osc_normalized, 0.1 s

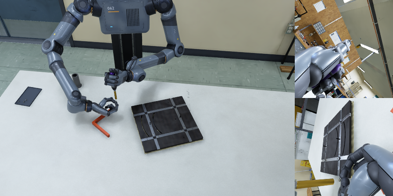R 490 -64 91, -58 81 6, 65 51 -57, 0, tips 17 40 107, 24 50 109, 6 44 68, -13 41 60. L 479 -120 287, -5 -96 27, -97 -1 -22, 0, tips 69 -94 79, 25 -46 84, 6 -35 71, -13 -37 71. Base. Camera 1411 42 1087, -69 5 -73, 7 100 0

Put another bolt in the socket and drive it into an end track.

[-0.001, 0.002, 0.003, 0.000, 0.000, 0.000, 1.00, 0.000, 0.000, 0.000, 0.000, 0.000, 0.000, 0.000, 0.000, 0.000, 0.000, 0.000, 0.000, 0.001, 0.003, -0.002, 0.000, 0.000, 0.000, 1.00, 0.000, 0.000, 0.000, 0.000, 0.000, 0.000, 0.000, 0.000, 0.000, 0.000, 0.000, 0.000, 0.000, 0.000, 0.000]
